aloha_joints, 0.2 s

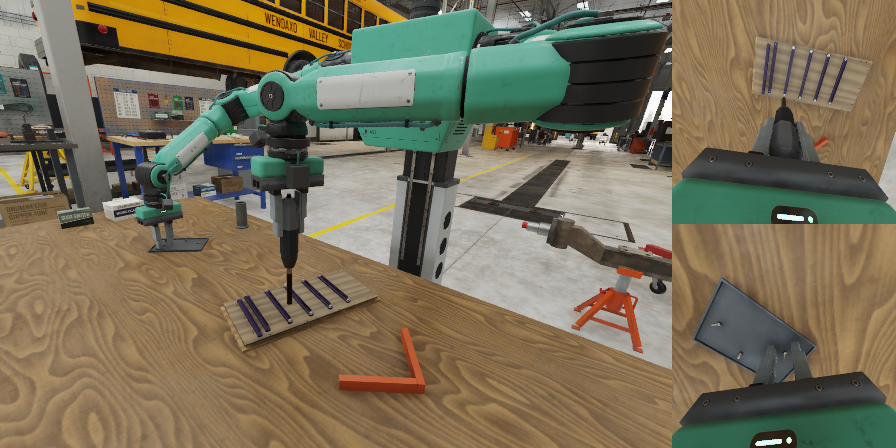R joints 58 62 -90 76 -99 59 -79, 557 -528 776, 0 0 -100, 100 8 0, 22. L joints 78 23 -90 98 -102 87 -31, 554 34 974, 1 0 -100, -96 28 -1, 30. Torso joints 726. Base. Camera 887 406 1155, -74 -59 -33, -64 77 4
[1.364, 0.401, -1.573, 1.715, -1.779, 1.515, -0.537, 0.27, 1.014, 1.088, -1.567, 1.328, -1.724, 1.033, -1.372, 0.20, 0.726, 0.000, 0.000, 0.000]

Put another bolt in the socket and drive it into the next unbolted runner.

[1.366, 0.401, -1.572, 1.716, -1.778, 1.517, -0.537, 0.18, 1.013, 1.088, -1.567, 1.328, -1.724, 1.032, -1.372, 0.20, 0.726, 0.000, 0.000, 0.000]
